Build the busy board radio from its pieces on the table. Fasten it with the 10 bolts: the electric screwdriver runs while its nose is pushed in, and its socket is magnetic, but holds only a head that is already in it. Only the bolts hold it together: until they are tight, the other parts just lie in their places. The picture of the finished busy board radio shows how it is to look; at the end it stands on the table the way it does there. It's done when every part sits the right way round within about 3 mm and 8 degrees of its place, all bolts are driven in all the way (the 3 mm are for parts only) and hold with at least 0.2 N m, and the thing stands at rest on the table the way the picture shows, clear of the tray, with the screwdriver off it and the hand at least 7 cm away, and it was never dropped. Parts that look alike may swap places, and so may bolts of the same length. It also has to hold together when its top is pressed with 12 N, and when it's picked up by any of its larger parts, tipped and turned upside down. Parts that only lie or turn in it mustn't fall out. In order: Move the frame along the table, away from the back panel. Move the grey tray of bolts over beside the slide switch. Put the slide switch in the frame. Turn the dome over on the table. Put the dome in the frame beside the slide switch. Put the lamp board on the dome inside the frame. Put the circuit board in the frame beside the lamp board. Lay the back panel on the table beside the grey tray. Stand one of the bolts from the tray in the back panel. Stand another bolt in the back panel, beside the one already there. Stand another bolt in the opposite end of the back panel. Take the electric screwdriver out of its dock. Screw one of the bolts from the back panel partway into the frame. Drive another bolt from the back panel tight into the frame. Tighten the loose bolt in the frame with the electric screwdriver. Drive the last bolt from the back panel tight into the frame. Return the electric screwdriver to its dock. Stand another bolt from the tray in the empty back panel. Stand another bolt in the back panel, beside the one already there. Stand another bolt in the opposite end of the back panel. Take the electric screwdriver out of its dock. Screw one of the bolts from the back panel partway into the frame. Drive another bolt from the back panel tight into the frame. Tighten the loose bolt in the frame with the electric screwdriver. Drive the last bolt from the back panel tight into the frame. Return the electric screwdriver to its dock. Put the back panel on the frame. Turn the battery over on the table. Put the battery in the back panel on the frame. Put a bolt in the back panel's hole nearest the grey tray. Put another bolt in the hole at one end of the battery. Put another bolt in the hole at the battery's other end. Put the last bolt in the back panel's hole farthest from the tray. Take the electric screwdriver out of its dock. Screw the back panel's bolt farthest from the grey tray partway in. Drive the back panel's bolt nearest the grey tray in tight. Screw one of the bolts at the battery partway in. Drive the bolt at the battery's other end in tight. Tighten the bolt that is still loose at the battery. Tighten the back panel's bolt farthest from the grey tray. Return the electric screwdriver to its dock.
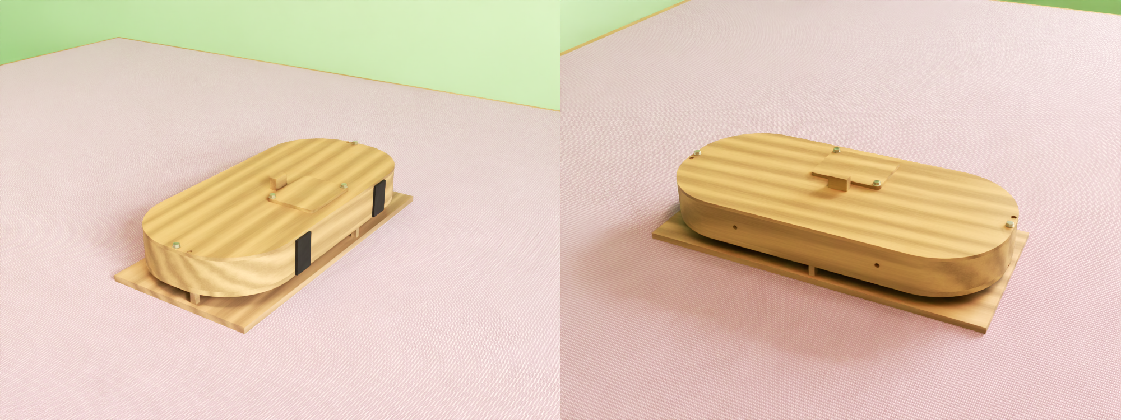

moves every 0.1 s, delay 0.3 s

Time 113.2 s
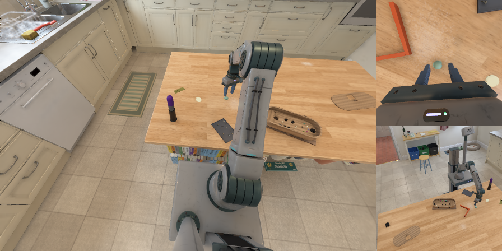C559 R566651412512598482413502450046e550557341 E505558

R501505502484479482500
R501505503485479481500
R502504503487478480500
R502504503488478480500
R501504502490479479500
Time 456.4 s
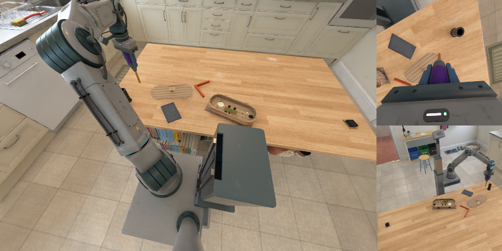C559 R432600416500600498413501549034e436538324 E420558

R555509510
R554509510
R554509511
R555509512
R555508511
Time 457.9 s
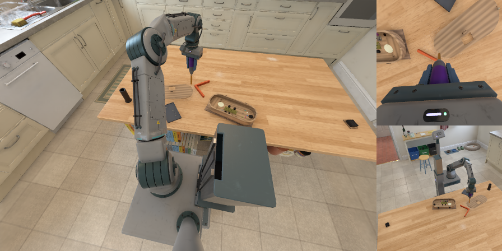C559 R509617432500600497413501549034e469551348 E420558

R500501499
hold
hold
hold
hold
hold
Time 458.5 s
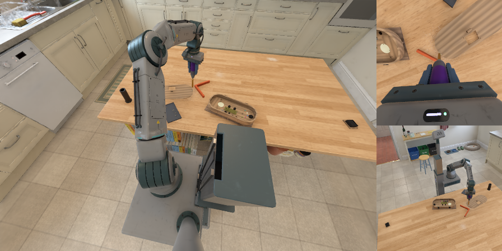C559 R510623432501600498413502549034e469553350 E420558

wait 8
R500503499500502500500
R499508499500504500500
R499513498500505500500
R499515499500504500500
R500513499500503500500
R500508499
R500503499
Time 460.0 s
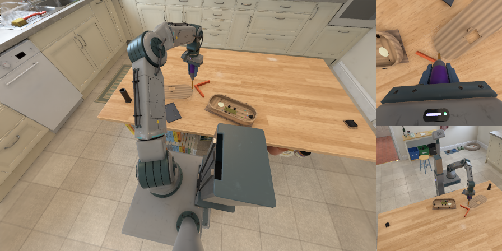C559 R510627431500600498416502553034e468554350 E420558

hold
hold
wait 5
R500500500500494500500
R500500500500484500500
R500500500500475500500
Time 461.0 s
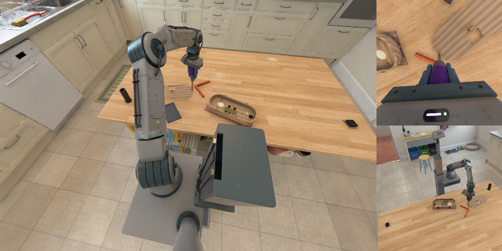C559 R510630431500600498416502555034e467555351 E420558

R500500500500470500500
R500500500500467500500
R500498500500466500500
R500498500500466500500
R501498500500466500500
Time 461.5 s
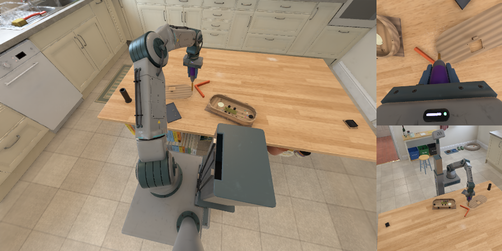C559 R508630432501600498402502521034e470554350 E420558

R501499500500466500500
R501499500500467500500
R500498500500482500500
R500498500501506500500
R499498500501523500500
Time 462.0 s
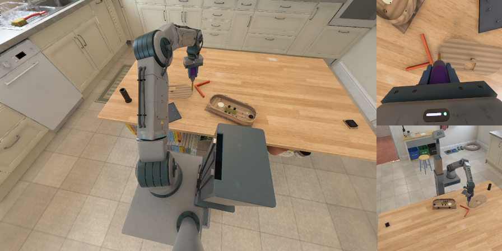C559 R506630432502600498408502461034e474552349 E420558

R499499499500529500500
R500499500500531500500
R501499500500533500500
R500499499500532500500
R499499499500530500500e490505503
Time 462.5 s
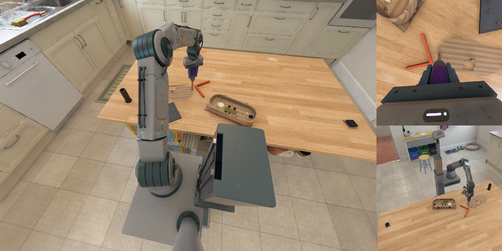C559 R506630432502600499403502475034e473552349 E420558

R500499499500527500500
R500499500500523500500
R500499500500515500500
R500500499500507500500
hold
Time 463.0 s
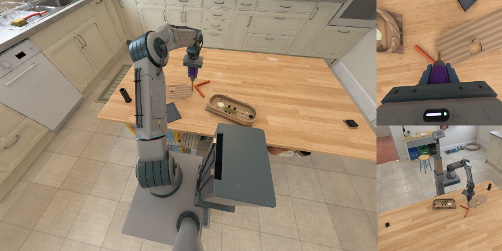C559 R509630432501600498406502534034e469554351 E420558

R500499500
hold
hold
hold
hold
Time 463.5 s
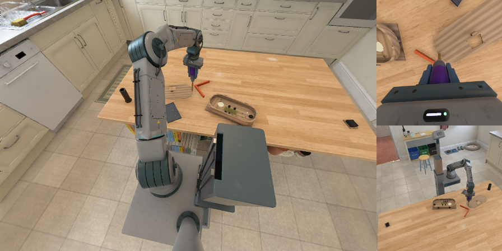C559 R510630431501600498410501543034e468554351 E420558

hold
R500498499
R500497499
R500496499
R500495500
R499494500
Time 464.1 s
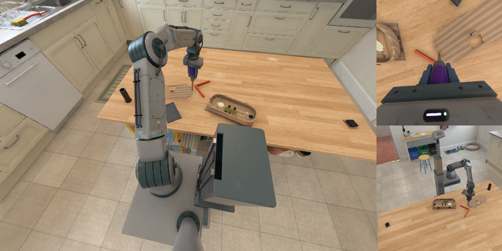C559 R510630431501600498410501543034e468554351 E420558

R499492499
R499491499
R500489500
R501487500
R500485499
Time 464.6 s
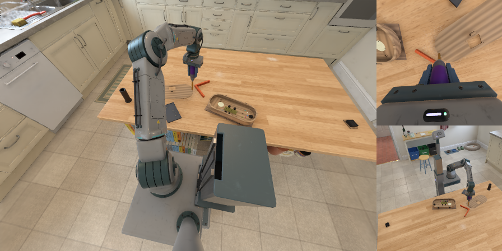C559 R509627431501600498410502543034e468553350 E420558

R502478497
R506468495
R518464487
R533470478
R545482471
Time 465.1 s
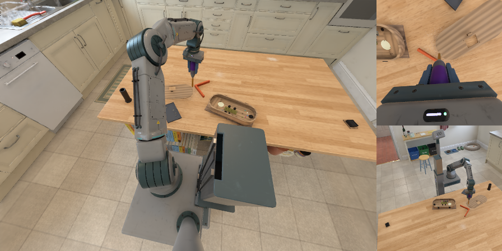C559 R510617430501600498410502543034e469550348 E420558

R548491468
R547496466
R547498466
R548501467
R548506469
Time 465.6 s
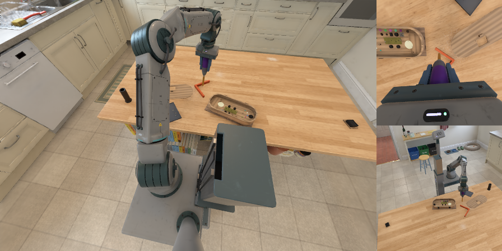C559 R529609418500600498410501543034e476544342 E420558

R543511473
R533515478
R520516486
R508514494
R502509499
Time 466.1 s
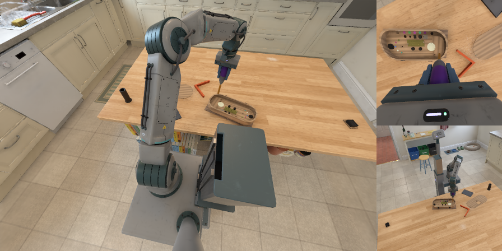C559 R552612403500600498409501543034e487541338 E420558

R500504500
hold
hold
hold
hold
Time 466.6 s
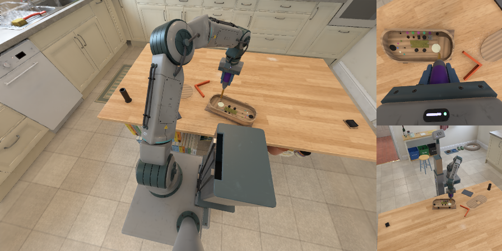C559 R556618400501600498410502543034e490542339 E420558

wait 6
R499503498
R498508496e496501502
R497511496
R497512497
R498509498
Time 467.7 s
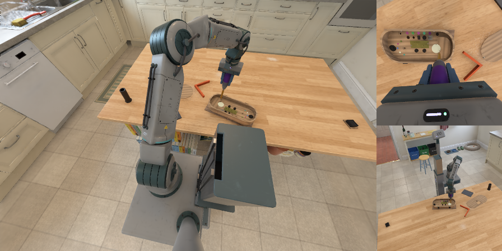C559 R556619400501600498410501543034e489542339 E420558

R499506499
hold
R500501499
R500501499
R500501500
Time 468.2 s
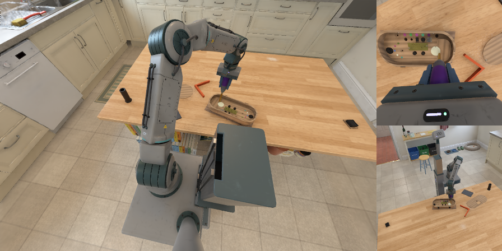C559 R555624399501600498410502543034e488543340 E420558

R500500500
hold
hold
hold
R500499500
hold
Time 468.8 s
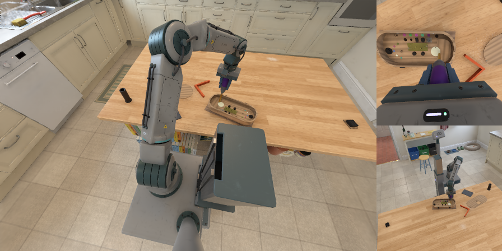C559 R555625399501600498410502543034e488543340 E420558

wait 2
R500500500
R501501500
R501501500
R500501500
R499501500
R499502500
R500502500
R500503499
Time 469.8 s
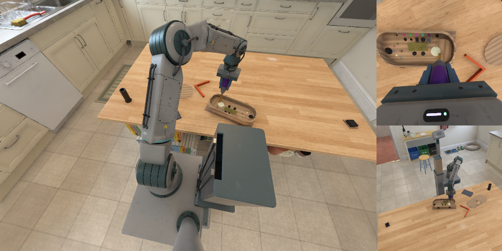C559 R555625399501600498410502543034e488544340 E420558

R500504500
hold
R500503500
hold
hold
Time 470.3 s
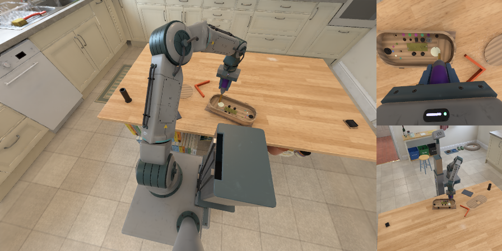C559 R555626399500600498409501543034e489544341 E420558

R500503500
hold
R500504499
hold
hold
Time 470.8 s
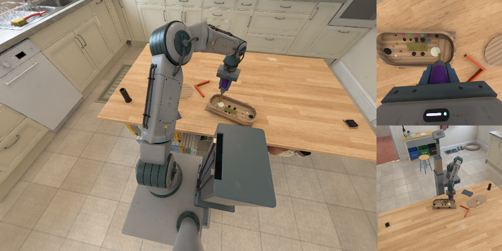C559 R555626399500600498409501542034e489544341 E420558

hold
hold
hold
hold
hold
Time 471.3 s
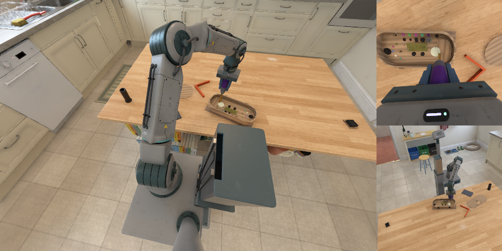C559 R555626399500600498409501542034e489544341 E420558

hold
R500502500
R500501500
R500500500
R500499500
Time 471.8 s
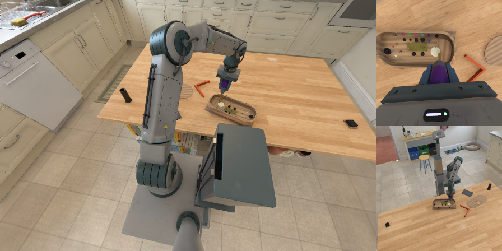C559 R555626399500600498409501542034e489544341 E420558

hold
hold
hold
hold
hold
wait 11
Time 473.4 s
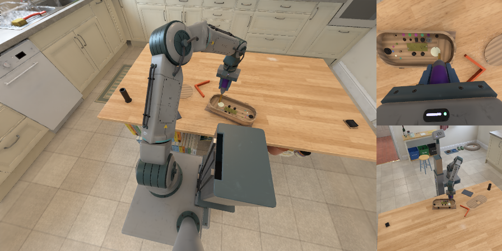C559 R555626399500600498410501543034e489544341 E420558

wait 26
R501499499501500501500
R503500496503500503500
R505500493506500505500
R507500490509500507500
R508500489510500508500
R508501490510500509500
R507500491508500507500
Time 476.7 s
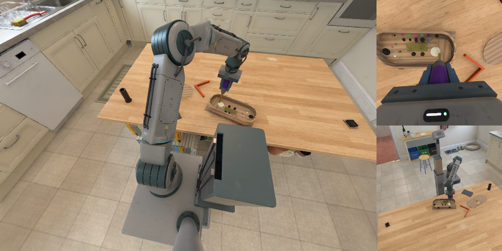C559 R556626397497600502410496542034e491542339 E420558

hold
R501496498500500501500
R501492499
R502488499499500499500
R501485500
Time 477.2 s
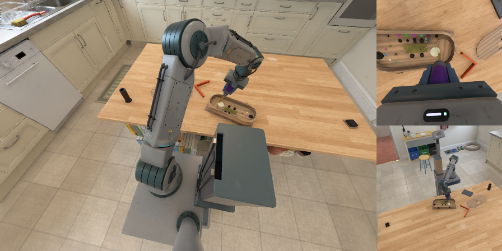C559 R560626392484597517411479540034e499540333 E420558

R499482501
R496476504
R490470510499501499500
R478473520497501498500
R467481528496500497500
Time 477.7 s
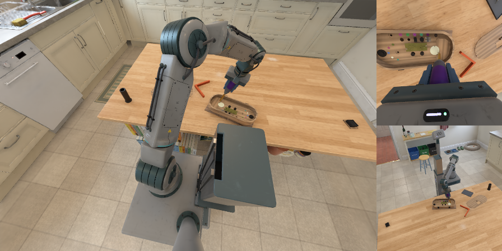C559 R560621393485598516411480541034e498538332 E420558

R461488533496500497500
R460491534496500497500
R461495534496500497500
R461498534496500496500
R460499533496500496500
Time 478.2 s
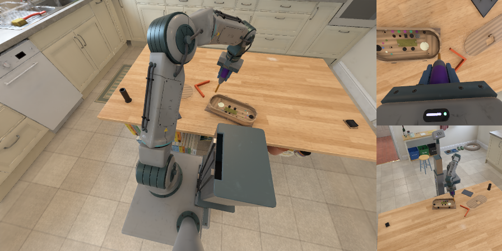C559 R546610405490599510411486543034e487538334 E420558

R460500533496500497500
R461502533496500497500
R462505532496500497500
R464510530497500497500
R470516526497500497500
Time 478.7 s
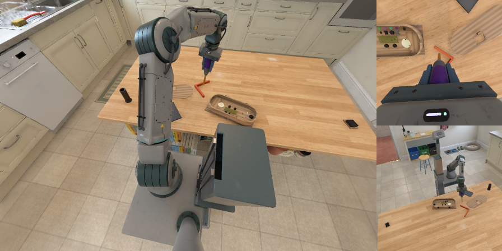C559 R525609423496600503410495543034e478545343 E420558

R480522517
R489523508
R496518502
R499512500
hold
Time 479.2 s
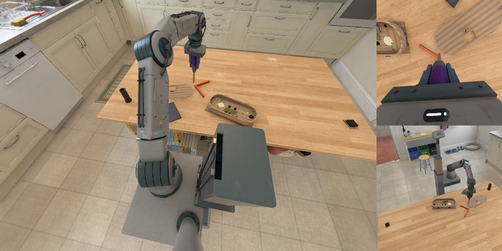C559 R511616435501600497410502543034e473554351 E420558

hold
hold
hold
hold
hold
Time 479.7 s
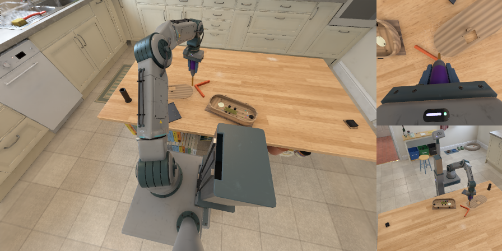C559 R510622436500600498410501543034e472555352 E420558

R500499500
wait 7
R500501499500502500500
R500505498500505500500
R499510498500508500500
R499514498500509500500
R499514498500507500500e493505503
R499510499
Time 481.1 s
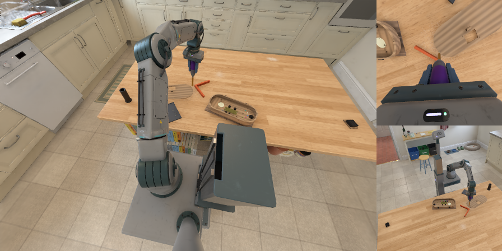C559 R510623435500600498411501546034e472555352 E420558

R499505500
R500502500
hold
hold
hold
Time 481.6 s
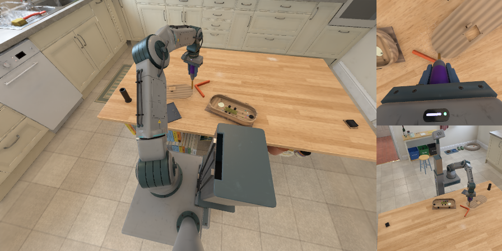C559 R510629435500600498416501554034e470557353 E420558

hold
hold
hold
hold
R500499500500494500500
R501499500500485500500
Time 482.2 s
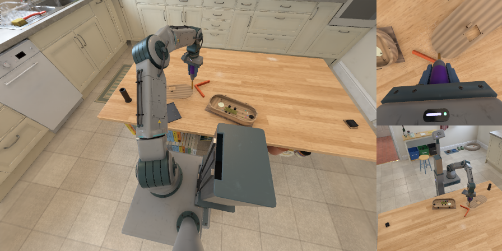C559 R510630435500600498416501554034e470557353 E420558

R501499500500476500500
R500499500500470500500
R499499499500467500500
R500499499500466500500
R501499499500466500500
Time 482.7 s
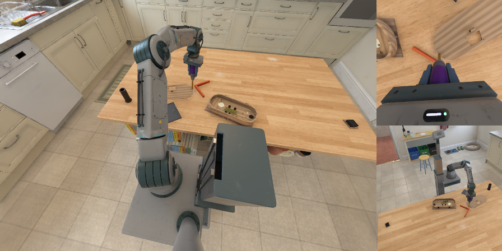C559 R509630435501600498405501532034e471557353 E420558

R501499500500466500500
R501499500500466500500
R500499501501466500500
R500499501501482500500
R499498500500506500500
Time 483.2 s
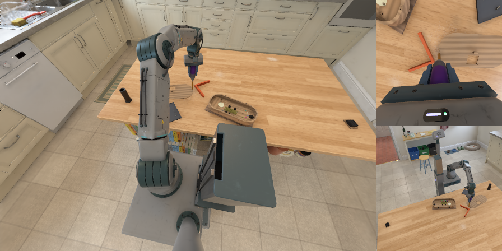C559 R507630436502600498404501472034e475555351 E420558

R499498500500523500500
R499498499500529499500
R500499498500531500500
R499499499500532500500
R500499499500532500500
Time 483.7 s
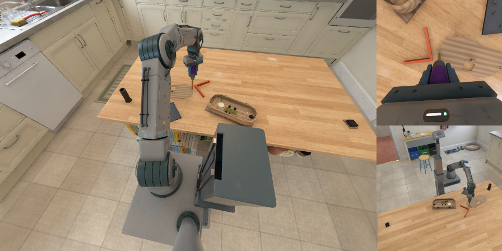C559 R506630436502600499406501465034e475555351 E420558

R499499500500531500500
R500500500500527500500
R500500500500523500500
R500499500500515500500
R500498499500507500500
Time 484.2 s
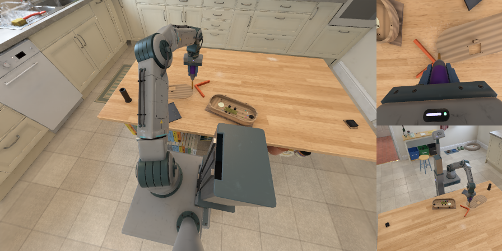C559 R509630435501600498403502525034e472556352 E420558

hold
hold
hold
hold
hold
